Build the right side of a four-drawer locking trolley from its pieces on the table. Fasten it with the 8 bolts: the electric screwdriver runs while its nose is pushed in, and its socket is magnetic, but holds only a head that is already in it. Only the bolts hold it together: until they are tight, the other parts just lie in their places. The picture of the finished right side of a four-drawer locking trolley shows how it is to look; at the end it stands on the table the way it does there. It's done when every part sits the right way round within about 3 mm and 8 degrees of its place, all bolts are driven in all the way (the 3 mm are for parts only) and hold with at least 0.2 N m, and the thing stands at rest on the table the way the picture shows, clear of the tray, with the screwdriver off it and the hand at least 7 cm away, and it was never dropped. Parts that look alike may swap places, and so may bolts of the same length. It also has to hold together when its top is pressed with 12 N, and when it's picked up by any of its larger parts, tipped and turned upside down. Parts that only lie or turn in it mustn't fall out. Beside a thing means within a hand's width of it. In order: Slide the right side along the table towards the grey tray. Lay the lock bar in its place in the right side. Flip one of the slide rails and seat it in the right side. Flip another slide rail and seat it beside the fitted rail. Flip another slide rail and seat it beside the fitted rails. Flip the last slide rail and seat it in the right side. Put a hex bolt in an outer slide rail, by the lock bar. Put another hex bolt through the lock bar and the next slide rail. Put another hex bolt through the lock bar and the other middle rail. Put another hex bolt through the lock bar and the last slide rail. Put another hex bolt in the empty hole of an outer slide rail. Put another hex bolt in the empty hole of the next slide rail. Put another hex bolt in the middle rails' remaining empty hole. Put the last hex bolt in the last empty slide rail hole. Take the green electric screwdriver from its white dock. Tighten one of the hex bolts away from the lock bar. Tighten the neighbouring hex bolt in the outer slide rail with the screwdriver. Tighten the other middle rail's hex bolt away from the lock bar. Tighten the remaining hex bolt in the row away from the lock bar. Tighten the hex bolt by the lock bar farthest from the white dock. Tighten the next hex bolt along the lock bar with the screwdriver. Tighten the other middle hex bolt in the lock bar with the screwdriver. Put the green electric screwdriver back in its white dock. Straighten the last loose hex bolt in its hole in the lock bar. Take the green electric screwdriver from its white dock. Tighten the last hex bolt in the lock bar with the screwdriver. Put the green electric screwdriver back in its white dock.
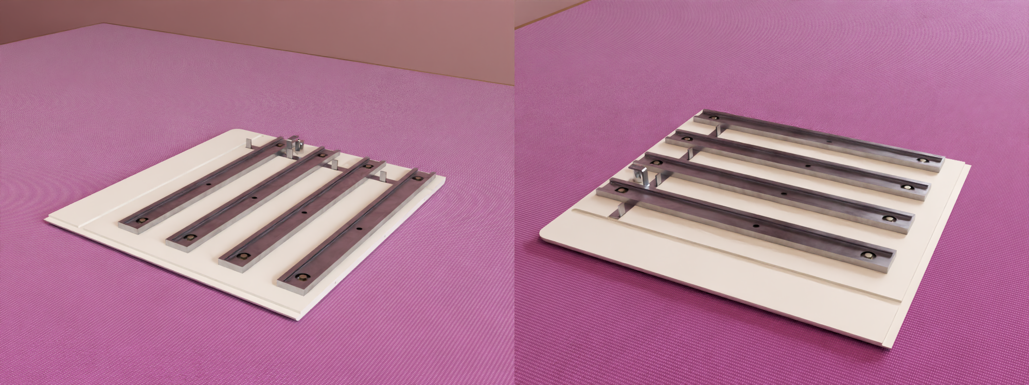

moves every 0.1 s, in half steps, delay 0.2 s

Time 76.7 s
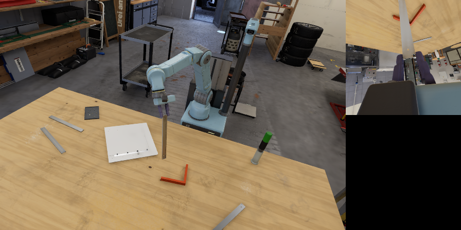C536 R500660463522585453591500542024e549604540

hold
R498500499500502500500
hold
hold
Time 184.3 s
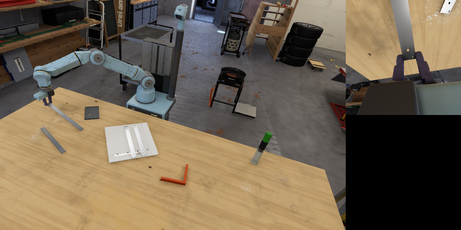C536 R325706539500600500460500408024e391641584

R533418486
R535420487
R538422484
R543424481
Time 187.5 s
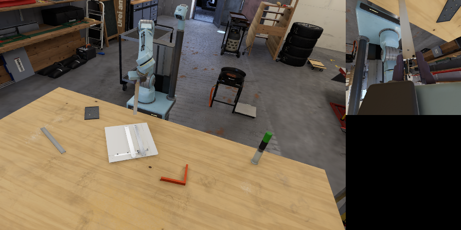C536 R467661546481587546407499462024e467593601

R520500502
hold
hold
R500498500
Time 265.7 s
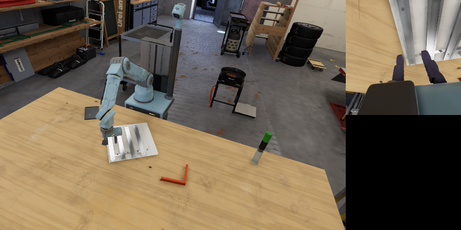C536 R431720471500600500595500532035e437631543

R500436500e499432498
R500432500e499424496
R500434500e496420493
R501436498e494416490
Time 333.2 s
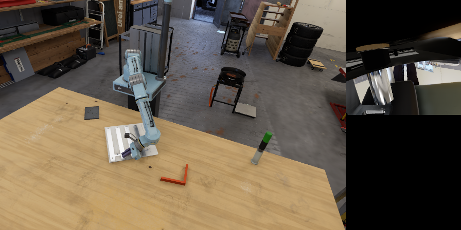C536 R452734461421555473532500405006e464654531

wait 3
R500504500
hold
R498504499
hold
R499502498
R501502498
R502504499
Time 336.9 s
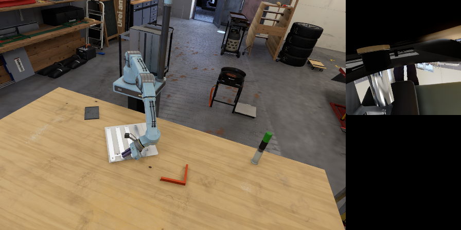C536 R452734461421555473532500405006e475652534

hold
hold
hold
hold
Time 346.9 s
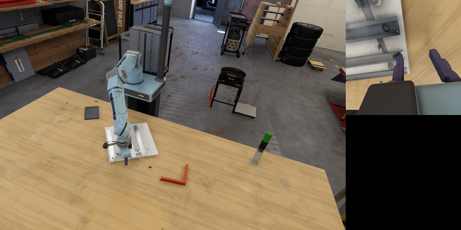C536 R455734456502600495538495408050e434648530

hold
hold
hold
hold
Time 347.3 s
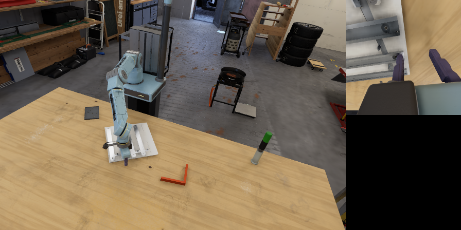C536 R455735456502600495538495408050e434648530

R499502502
hold
R499502502
R499502504
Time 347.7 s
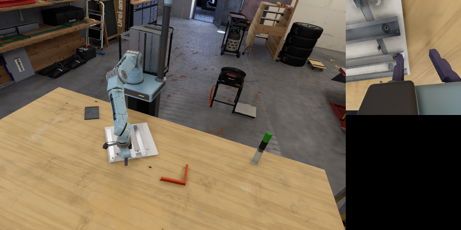C536 R455735456502600495539495408050e434648530

hold
R497502503
hold
R497502503
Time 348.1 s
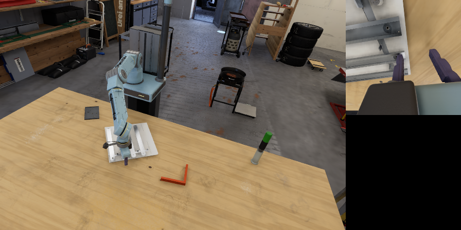C536 R455735457502600495538494408050e434647530

R496502505
hold
R499500502
R499500504
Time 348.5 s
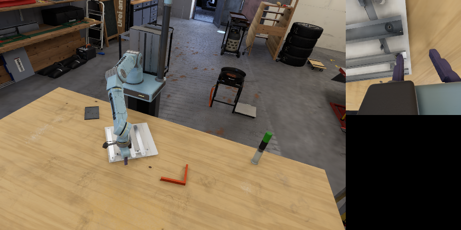C536 R455735458502600495538495408050e433646530

hold
R499502502
R499502502
R499502504
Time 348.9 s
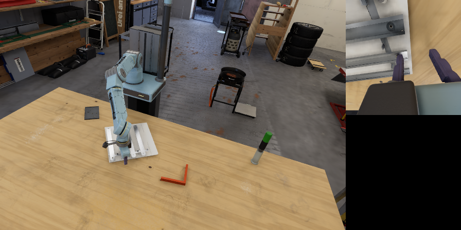C536 R455735458502600495538494408050e433646530

R499502504498500499500
R499502504495500496500
R499502504491498495500
R499502504487500494500
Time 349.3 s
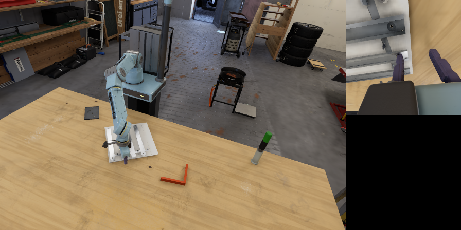C536 R455734458503600492539492408050e431644530

R496502505483500493500
R496502505483500493500
R496504505485500494500
R499504504485500494500
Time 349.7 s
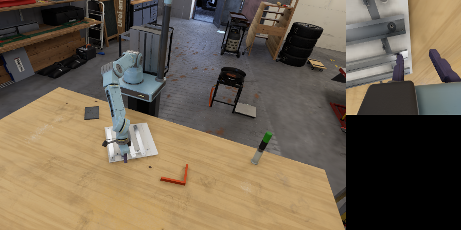C536 R454734459508598480538479410050e426639532

R499504502484500491500
R499502502484500491500
R499502502498500499500
R499504502518500509500
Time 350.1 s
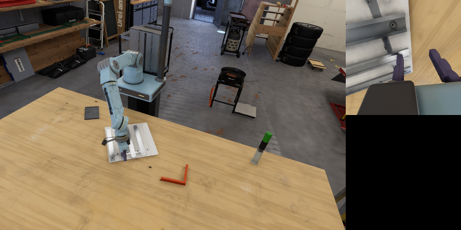C536 R454734459513594469536466413050e422635534

R502504501528500512500
R502504501530500512500
R501504498528500512500
R502504499526500509500
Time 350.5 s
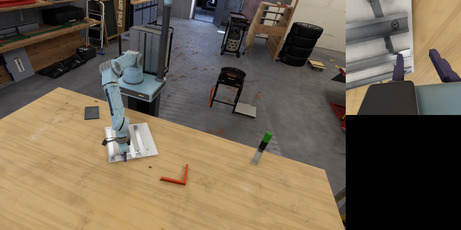C536 R454734460506599485538484409050e427640532

R502502499519500507500
R501502498509500505500
R501502498
R501502496502500501500
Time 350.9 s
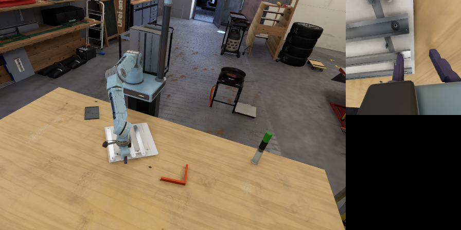C536 R454734460500600500539499408050e434646530

hold
R501502496
R501502496
hold
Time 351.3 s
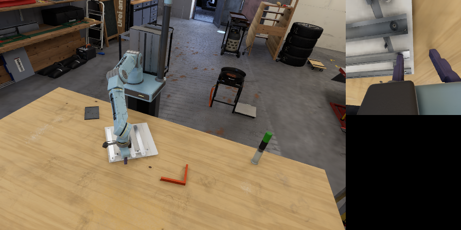C536 R454734459500600501539500408050e435648530

hold
hold
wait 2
Re534484499
hold
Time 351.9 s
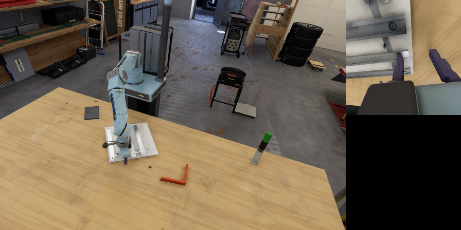C536 R454734459500600500539500408050e435648530

R502500499
hold
R500498500
R500498500
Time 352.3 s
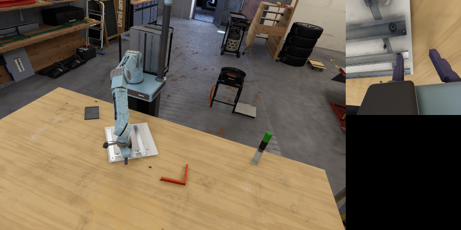C536 R455734459500600500539500408050e439646529

R499496498
R499496498
R500494500
R500488500
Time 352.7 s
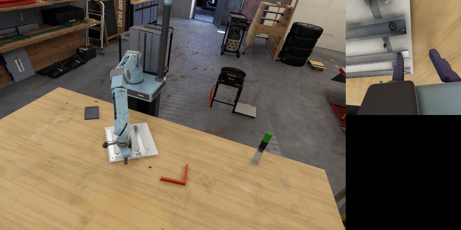C536 R454734459500600500539500408050e439646529

R499482502
R505482505499500502500
R518488509497500503500
R534496518496500505500
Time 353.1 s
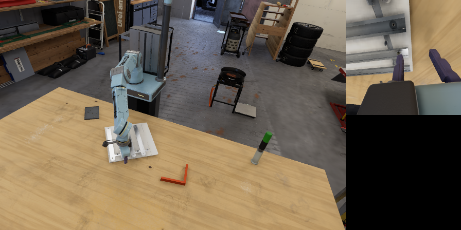C536 R454731459500600500539500408050e439642530

R550498528498500508500
R552496531497500510500
R542494526498500508500
R526496518498500506500
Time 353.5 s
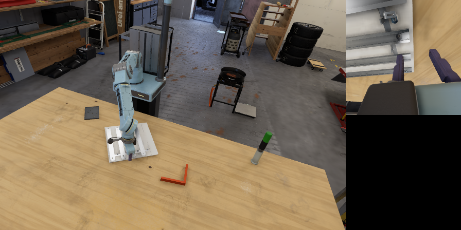C536 R463730464495600498539500408050e446635531

hold
hold
hold
hold
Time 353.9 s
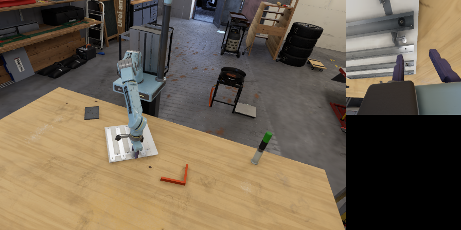C536 R468729467492600497539500408050e449633532

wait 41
R500500500500502500500
R496498501500510500500
R486498504499522498500
R475498508499540498500
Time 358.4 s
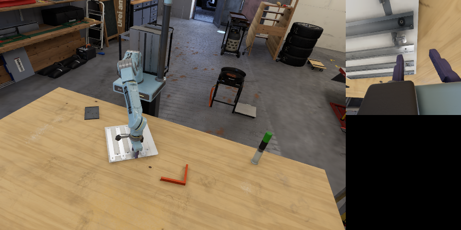C536 R467729467492600497537500407050e449633532

R467498507500554500500
R462498508500564500500
R460498510499566498500
R460500510499566498500
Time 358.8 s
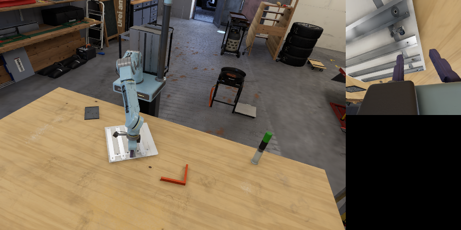C536 R463729468492600499511500401050e447631532

R462500510498566499500
R462498508498568499500
R460498508498566499500
R460500510500566500500
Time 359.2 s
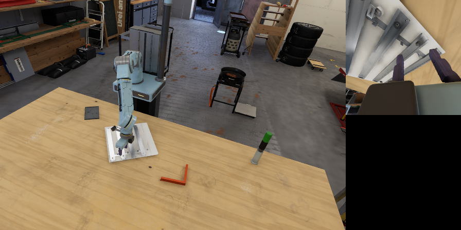C536 R453728470494600501455498411050e444628533

R462498510498568499500
R460498510498568499500
R462498510498564499500
R460498508498566499500
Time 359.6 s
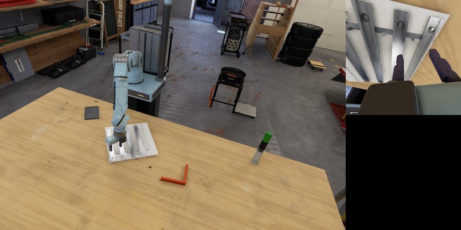C536 R444728472495600503417498445050e441625534

R462496508498566499500
R460498508499566502500
R462500510499566502500
R462500510499566502500
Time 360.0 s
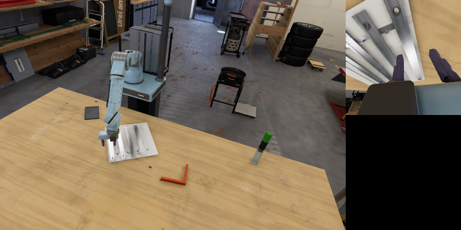C536 R435728474497600503400498493050e439624535

R460498510499566502500
R460496510499566502500
R459496512499566502500
R459498512499566502500
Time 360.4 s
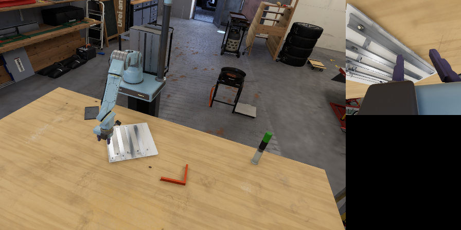C536 R427727476498600504410496542050e438623535

R460498510499566502500
R460498508499568502500
R462498508499568502500
R464498509499562502500
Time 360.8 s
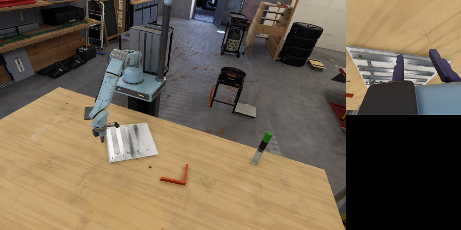C536 R419727478499600505437496577050e438622535

R464498509499558502500
R471498507502546501500
R482498503502530501500
R491500502500514500500
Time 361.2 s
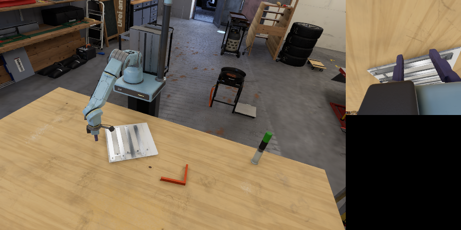C536 R410726480500600505485495599050e437623535

hold
R500500500500500500500
hold
R500500500
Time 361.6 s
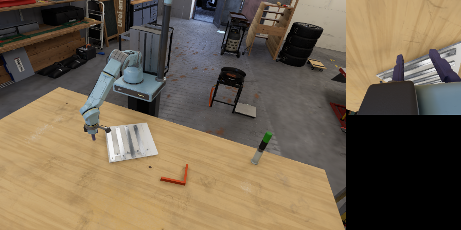C536 R408726481500600505495495600050e437623535

B500504500
B500514500
B500528500
B500541500
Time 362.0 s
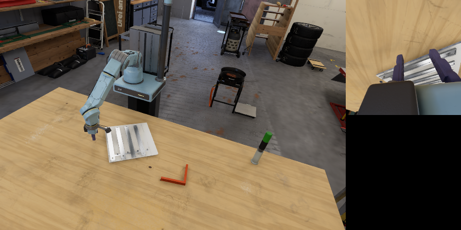C536 R409726480500600505495495600050e439623534

B500551500
B500557501
B500557501
B500554500
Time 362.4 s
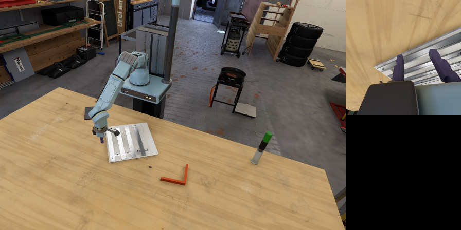C536 R428726474500600505495495600050e459623527

B500549500
B500539500
B500528500
B500512500
